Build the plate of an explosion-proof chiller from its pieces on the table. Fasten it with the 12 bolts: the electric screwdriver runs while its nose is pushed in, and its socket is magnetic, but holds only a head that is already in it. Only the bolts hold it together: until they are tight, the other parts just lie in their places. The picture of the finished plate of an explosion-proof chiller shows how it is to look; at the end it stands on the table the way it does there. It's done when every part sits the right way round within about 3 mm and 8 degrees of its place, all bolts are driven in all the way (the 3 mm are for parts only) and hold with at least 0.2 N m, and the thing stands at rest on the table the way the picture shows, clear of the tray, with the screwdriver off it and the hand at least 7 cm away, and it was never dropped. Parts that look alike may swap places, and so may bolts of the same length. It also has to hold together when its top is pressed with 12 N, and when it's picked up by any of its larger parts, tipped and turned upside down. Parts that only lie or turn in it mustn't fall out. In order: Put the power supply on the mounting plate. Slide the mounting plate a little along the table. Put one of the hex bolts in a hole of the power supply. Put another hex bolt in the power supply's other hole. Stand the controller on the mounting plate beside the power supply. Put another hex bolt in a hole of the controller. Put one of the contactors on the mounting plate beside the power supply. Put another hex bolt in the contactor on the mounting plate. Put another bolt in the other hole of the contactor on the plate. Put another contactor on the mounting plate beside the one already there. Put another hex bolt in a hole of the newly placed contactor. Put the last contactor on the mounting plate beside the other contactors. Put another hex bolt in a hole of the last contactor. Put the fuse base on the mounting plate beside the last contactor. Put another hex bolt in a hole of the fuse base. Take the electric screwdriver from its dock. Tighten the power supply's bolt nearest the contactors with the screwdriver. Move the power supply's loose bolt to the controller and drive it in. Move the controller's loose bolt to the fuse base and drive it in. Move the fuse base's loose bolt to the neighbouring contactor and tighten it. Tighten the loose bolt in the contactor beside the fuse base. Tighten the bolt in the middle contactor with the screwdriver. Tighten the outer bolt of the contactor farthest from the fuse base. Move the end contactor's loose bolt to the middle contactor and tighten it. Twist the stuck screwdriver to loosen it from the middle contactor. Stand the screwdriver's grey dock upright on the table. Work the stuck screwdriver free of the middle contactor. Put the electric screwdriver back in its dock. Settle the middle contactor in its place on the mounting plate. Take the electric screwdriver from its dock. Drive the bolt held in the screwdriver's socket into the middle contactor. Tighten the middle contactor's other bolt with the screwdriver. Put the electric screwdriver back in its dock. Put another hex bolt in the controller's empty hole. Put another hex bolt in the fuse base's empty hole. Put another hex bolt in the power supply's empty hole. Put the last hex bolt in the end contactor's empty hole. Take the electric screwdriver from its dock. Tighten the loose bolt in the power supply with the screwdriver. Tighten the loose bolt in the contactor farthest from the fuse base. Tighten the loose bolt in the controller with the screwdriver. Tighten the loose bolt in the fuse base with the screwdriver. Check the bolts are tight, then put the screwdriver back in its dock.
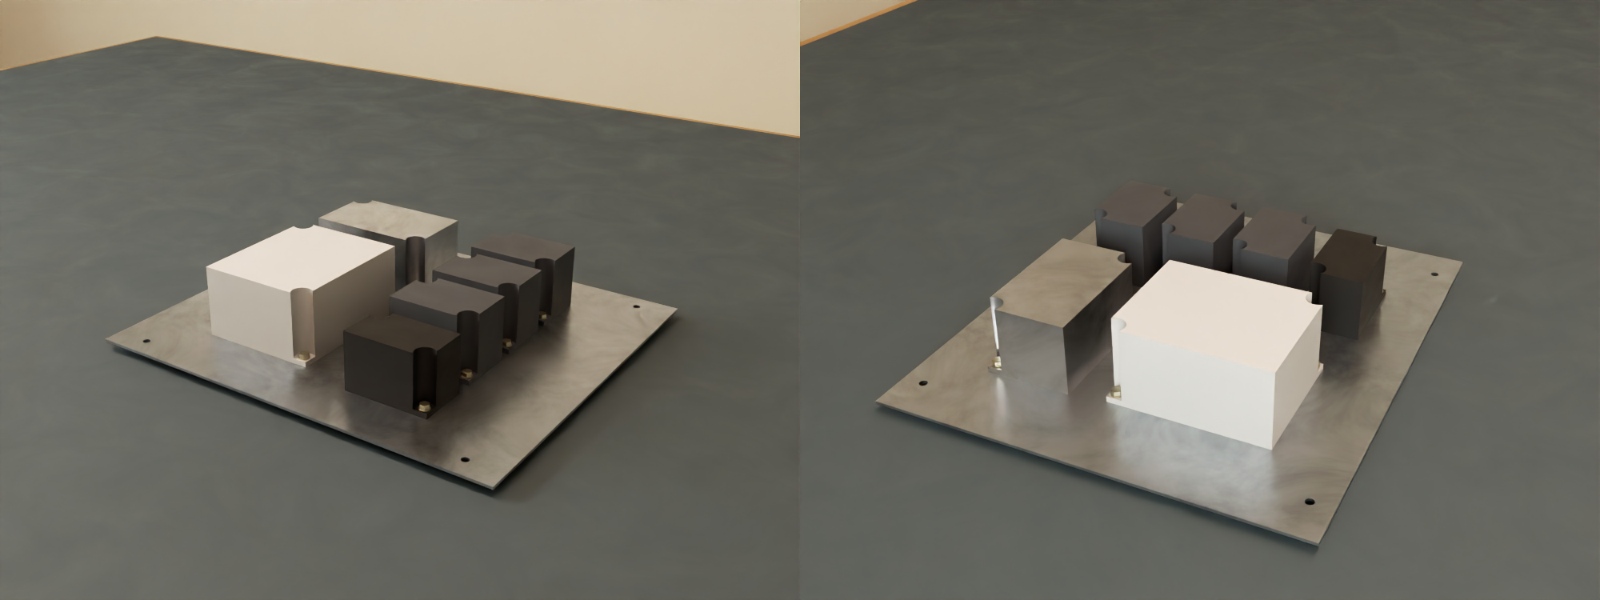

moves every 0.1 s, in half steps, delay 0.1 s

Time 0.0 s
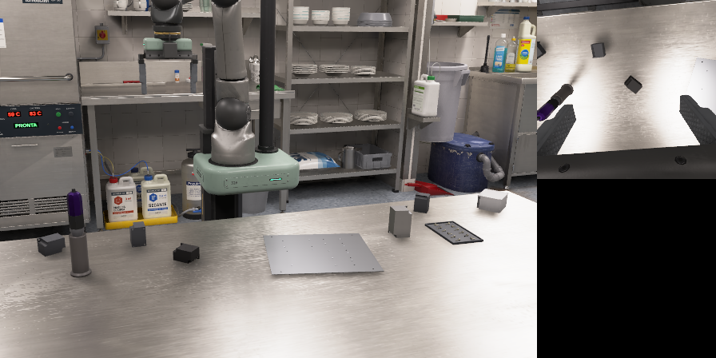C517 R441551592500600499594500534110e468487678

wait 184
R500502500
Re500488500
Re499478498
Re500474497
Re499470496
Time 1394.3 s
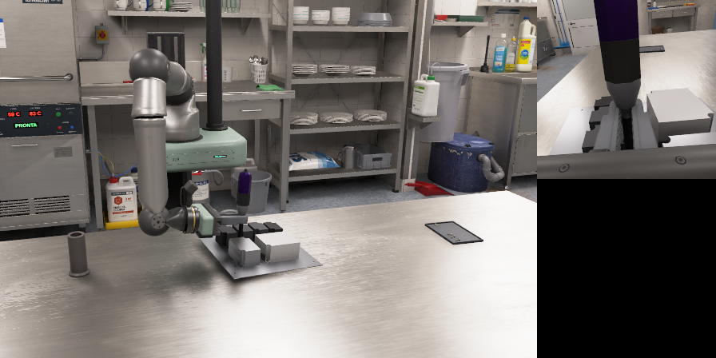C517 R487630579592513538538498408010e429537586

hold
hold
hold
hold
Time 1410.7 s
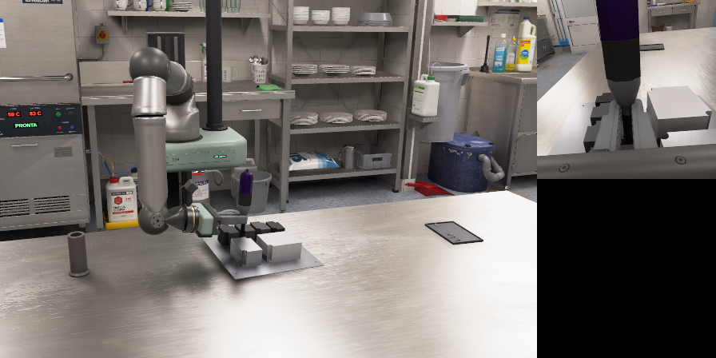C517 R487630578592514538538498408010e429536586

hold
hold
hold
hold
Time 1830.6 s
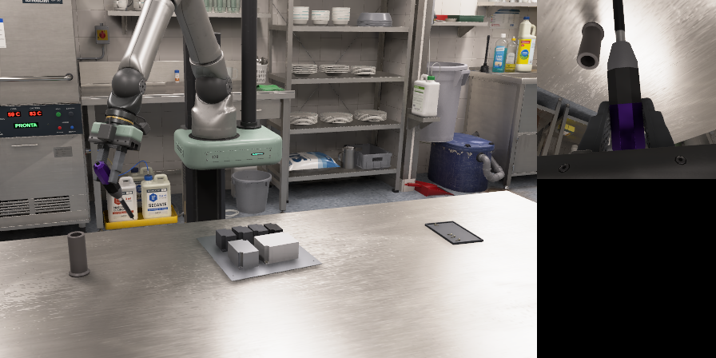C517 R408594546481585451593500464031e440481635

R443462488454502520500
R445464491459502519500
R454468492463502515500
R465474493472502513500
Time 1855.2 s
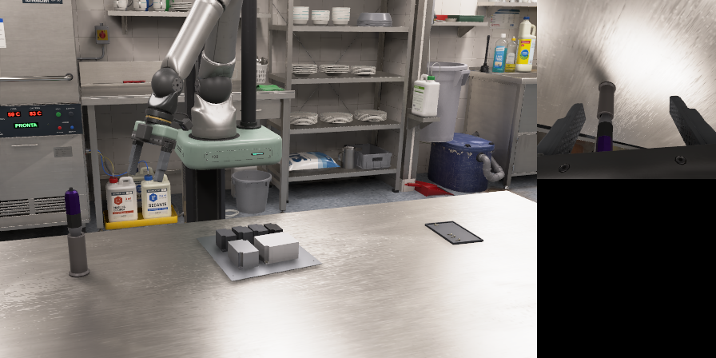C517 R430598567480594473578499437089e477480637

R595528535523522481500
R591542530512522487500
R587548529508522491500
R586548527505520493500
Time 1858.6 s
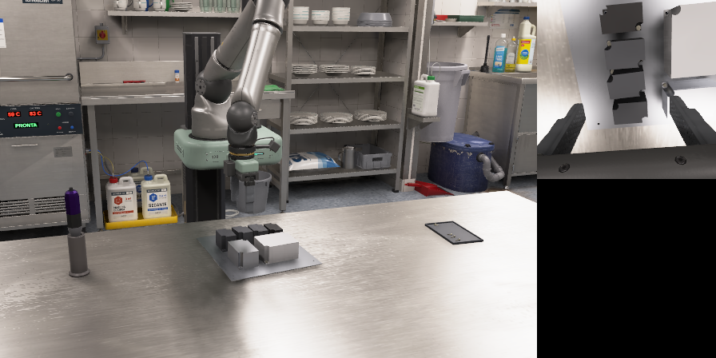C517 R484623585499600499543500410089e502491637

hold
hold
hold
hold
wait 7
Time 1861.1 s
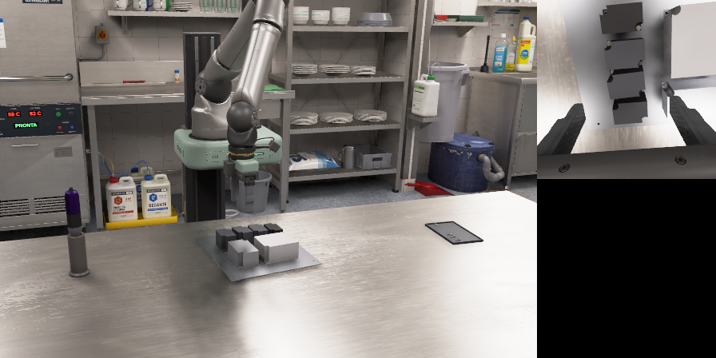C517 R484623585499600499543500410089e502491637

R500514500500498500500
R500528500500496500500
R500542500499496498500
R500550500500496500500
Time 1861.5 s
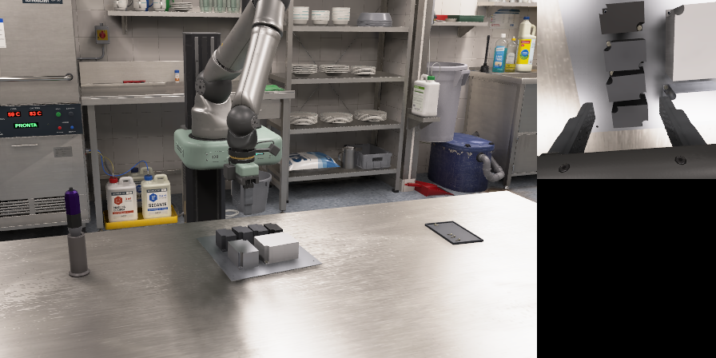C517 R484626585499600499544500410068e502493635

R498550501500494500500
R500546500
R499538498
R500534500
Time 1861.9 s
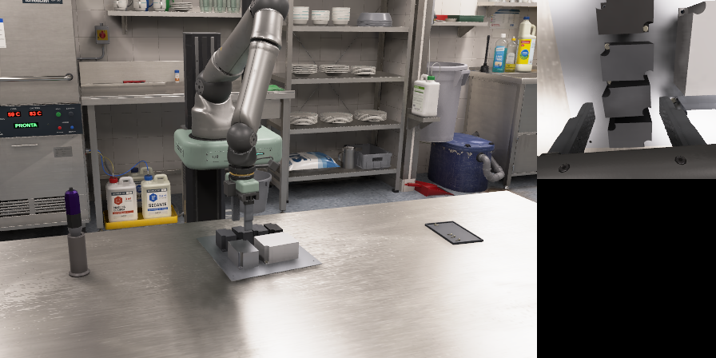C517 R484637585499600499547499412068e501499627

R500528500e504522483
R500522500
R503514500
R500508500
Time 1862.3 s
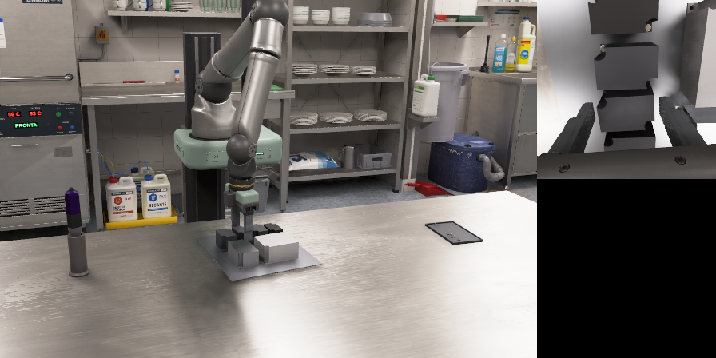C517 R484644585499600499547499412068e501504623

hold
hold
hold
hold
hold
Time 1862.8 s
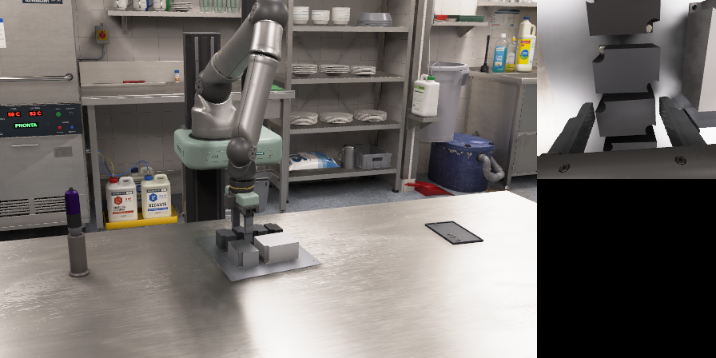C517 R484645585499600499547499412068e501505622

hold
hold
hold
hold
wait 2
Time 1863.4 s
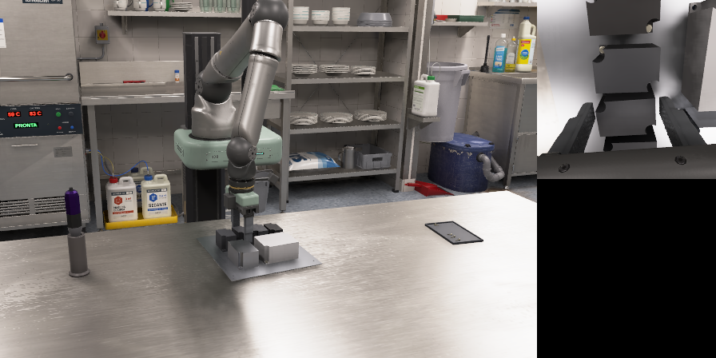C517 R484645585499600499547499412068e501505622

hold
hold
hold
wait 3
R500500500500500500460
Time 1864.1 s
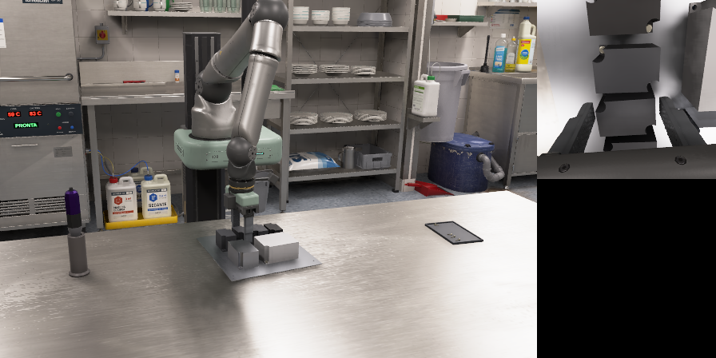C517 R484645585499600499547499412068e501505622

R500500500500500500460
R500500500500500500460
hold
R500500500500500500460
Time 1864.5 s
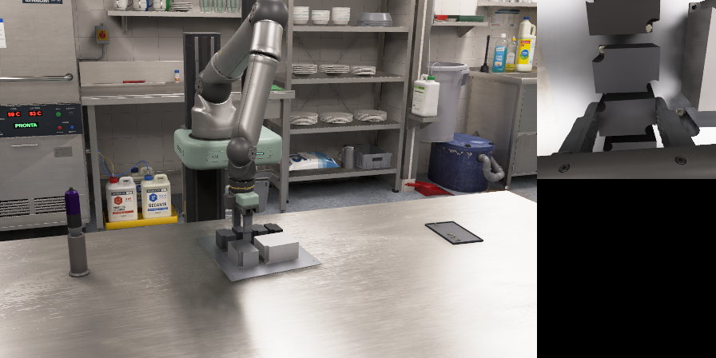C517 R484645585499600499547499412055e501505622

R500500500501500502490
R500500500503500503490
R500500500504500502490
hold
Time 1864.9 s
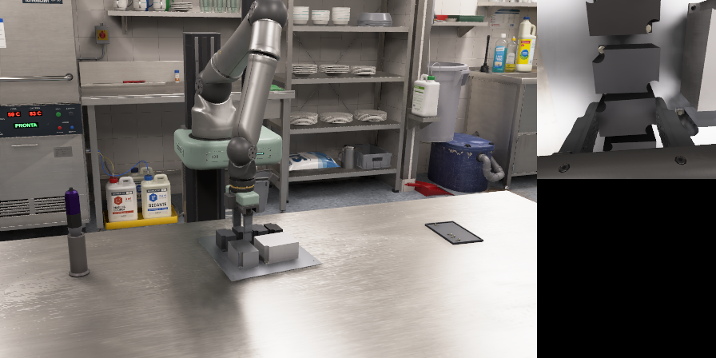C517 R484645585499600497548498412054e500504622

hold
hold
hold
hold
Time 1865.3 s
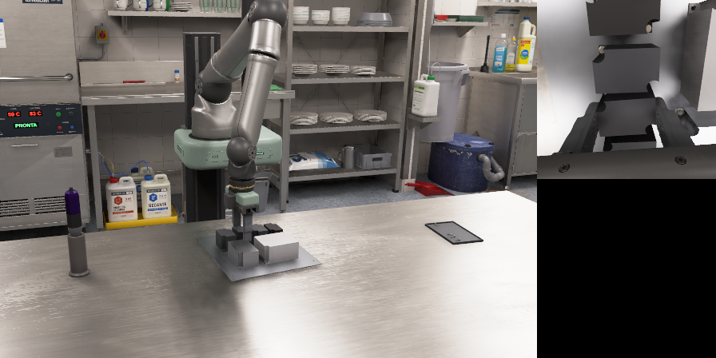C517 R484645585500600497548498412054e500504622

hold
hold
hold
hold
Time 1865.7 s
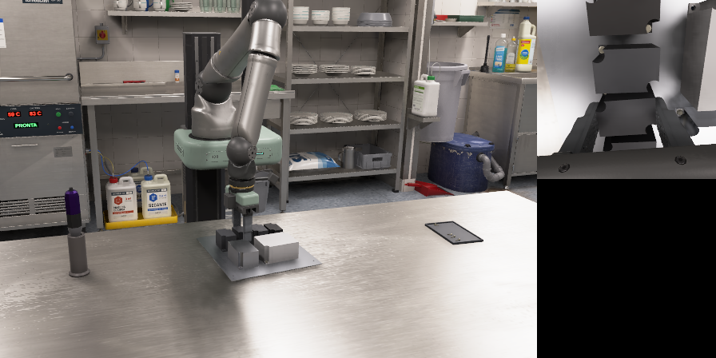C517 R484645585500600497547498412054e500504622

hold
hold
R500502500503502500500
R500504500
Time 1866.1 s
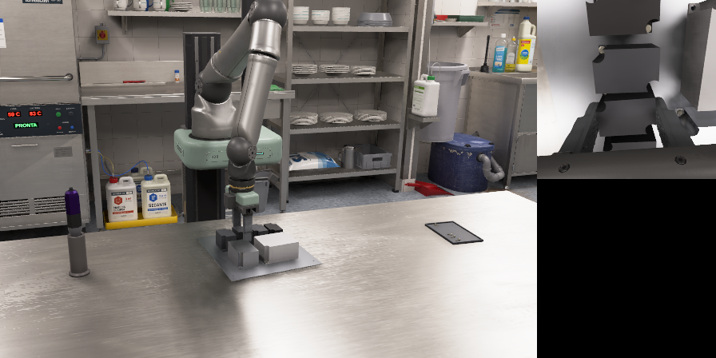C517 R484645585500600497547498412054e500504622

R500506500503502503500
R500506500503504503500
R498508501
R498508501506504500500
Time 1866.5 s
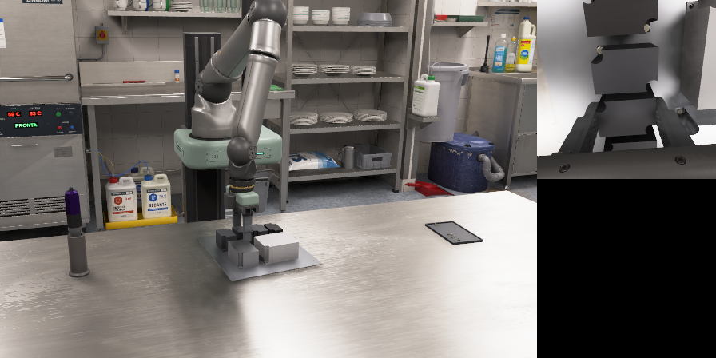C517 R484645585499600496545497411053e499504622

R500508503503502500490
R500506503500500500490
R500506503500500503490
hold
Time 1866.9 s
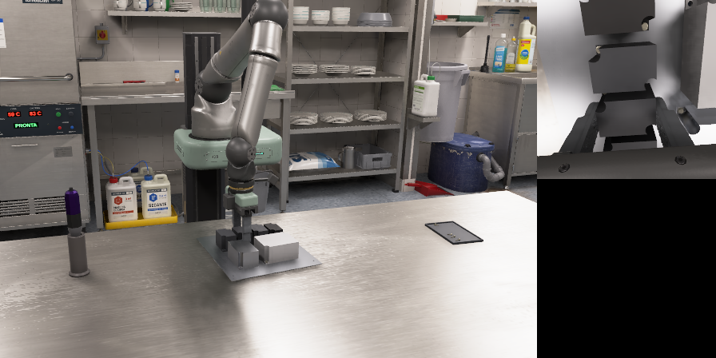C517 R484645585499600499544499410054e500505622

hold
hold
hold
hold
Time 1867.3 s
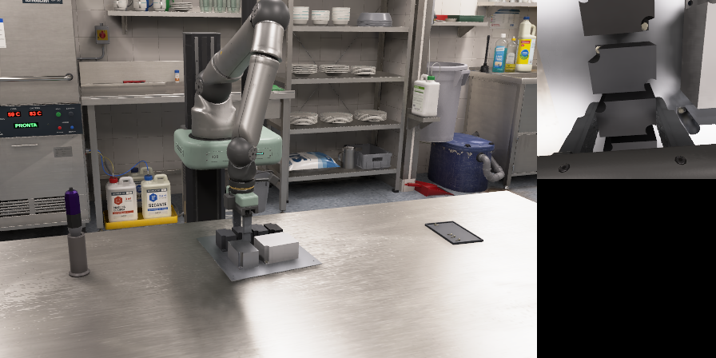C517 R484645585499600499544499410054e501505622

hold
hold
hold
hold
hold
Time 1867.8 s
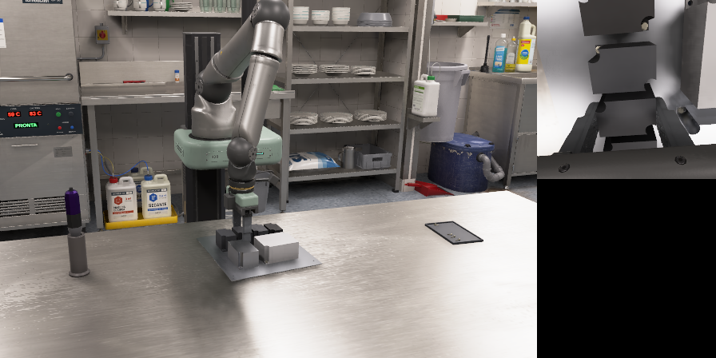C517 R484645585499600499544499410054e501505622

hold
hold
hold
hold
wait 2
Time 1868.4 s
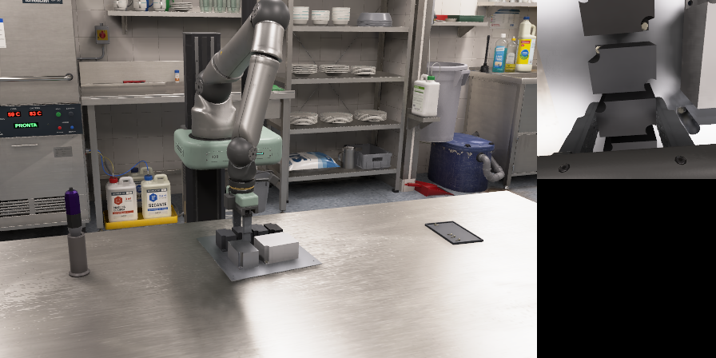C517 R484645585499600499544499410054e501505622

hold
hold
hold
hold
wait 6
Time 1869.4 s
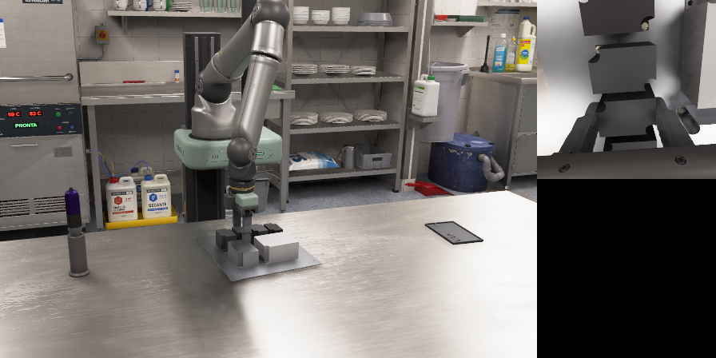C517 R484645585499600499544499410054e501505622

hold
hold
hold
hold
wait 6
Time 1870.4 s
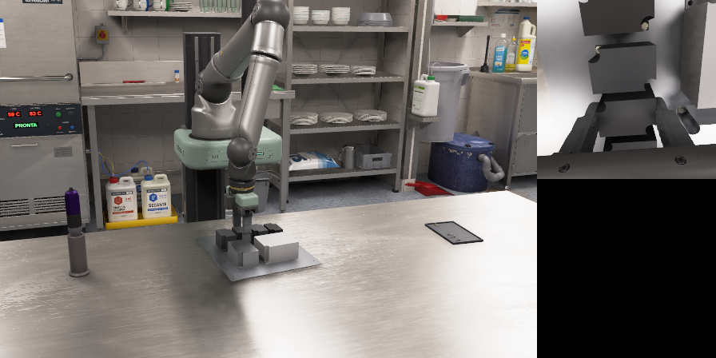C517 R484645585499600499544499410054e501505622

hold
hold
hold
hold
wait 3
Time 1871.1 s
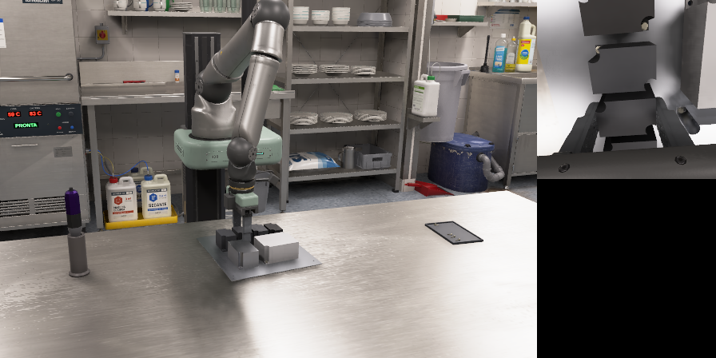C517 R484645585499600499544499410054e501505622

hold
R500508503
R500508503500500500500
hold
R500510503
hold
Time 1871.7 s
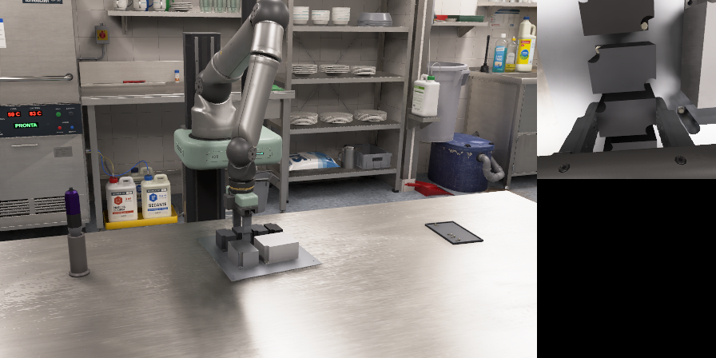C517 R484645585499600499544499410054e501505622

hold
hold
hold
hold
hold
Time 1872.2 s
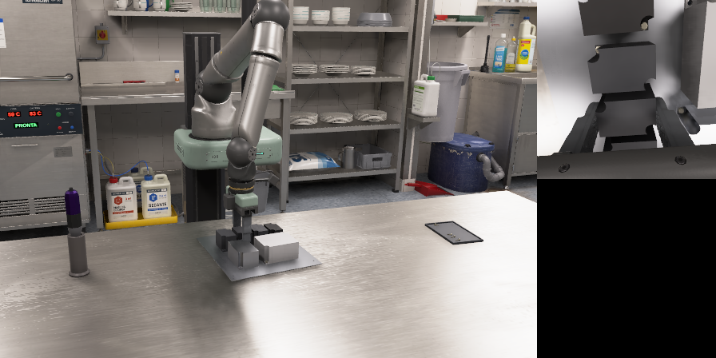C517 R484645585499600499544500410054e501506622

hold
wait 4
R501510504498500501514
R501510504498500501512
R500508503
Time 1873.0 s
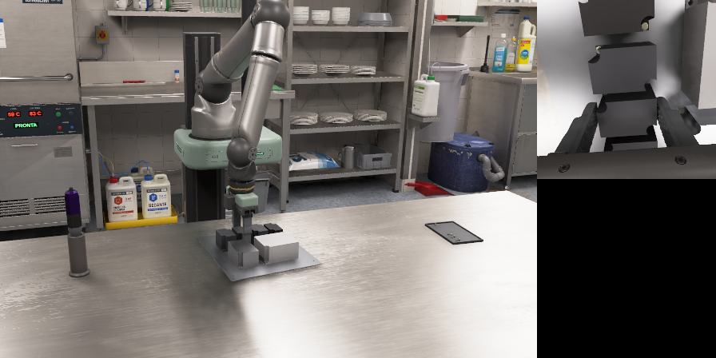C517 R484646585499600499544500410068e502506622

hold
R500498500
R500494500
R500486500
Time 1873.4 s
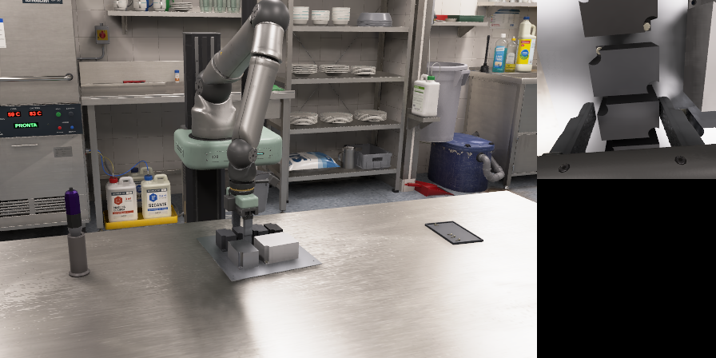C517 R484646585498600499544499410066e501506622

R500474500
R500464500
R500452500
R502444499
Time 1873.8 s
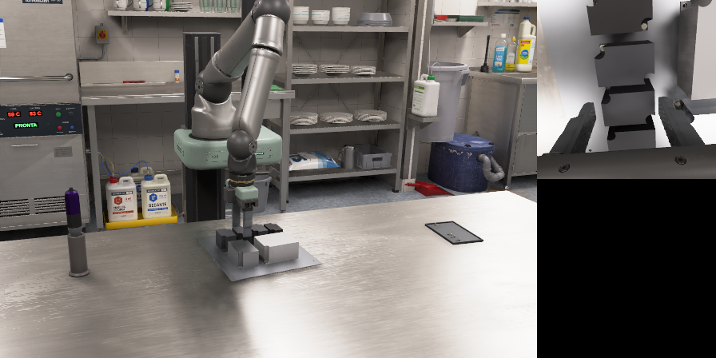C517 R484639585499600499544499410066e502502625

R503440500
R501442502502502499523
R500454500
R502470499
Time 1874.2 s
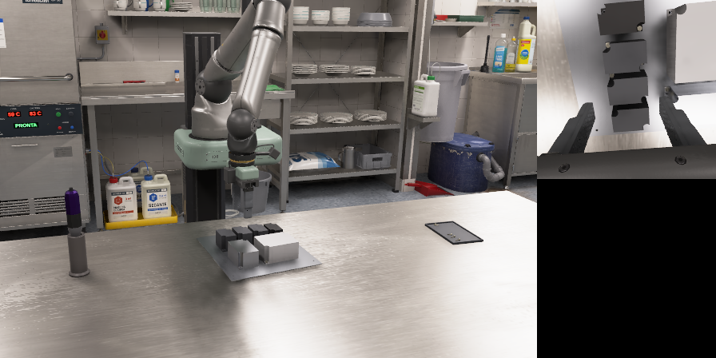C517 R484626585499600499543499410084e502494634

R502488499
hold
R500500500
hold
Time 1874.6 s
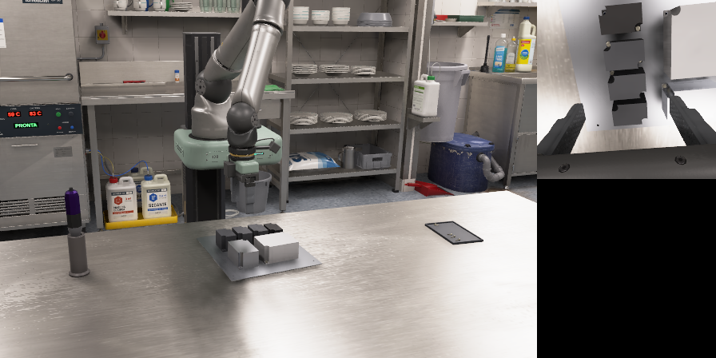C517 R484624585499600499543500410089e502492637

hold
hold
hold
hold
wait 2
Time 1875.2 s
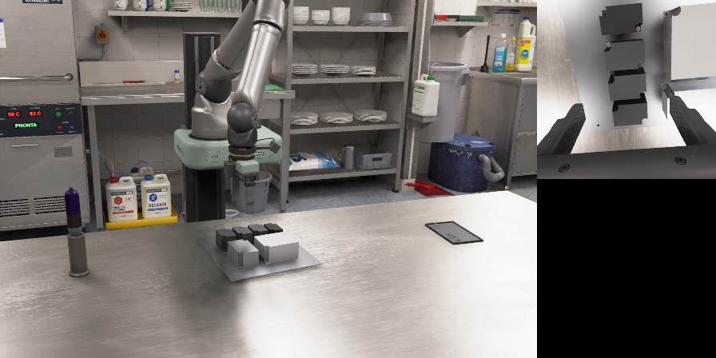C517 R484624585499600499543500410089e502492637

hold
hold
hold
hold
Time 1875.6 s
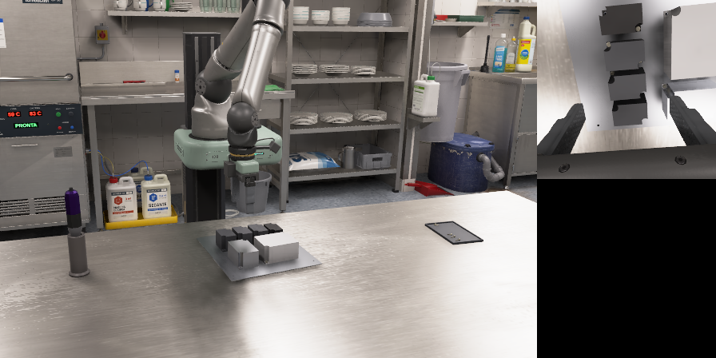C517 R484624585499600499543500410089e502492637

hold
hold
hold
hold
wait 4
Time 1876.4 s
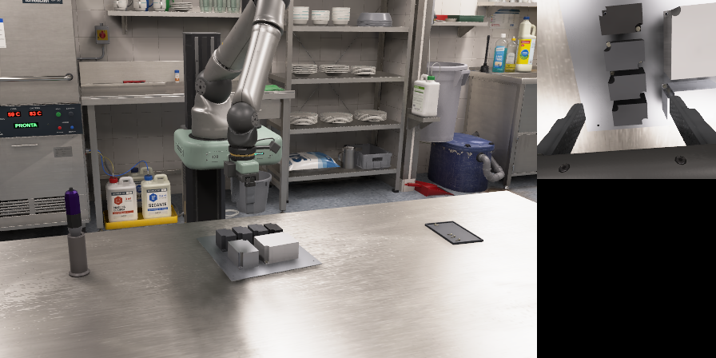C517 R484624585499600499543500410089e502492637

hold
hold
hold
hold
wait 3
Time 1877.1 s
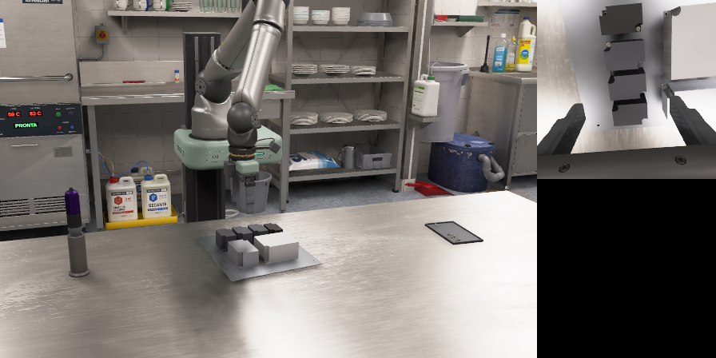C517 R484624585499600499543500410089e502492637

hold
hold
hold
hold
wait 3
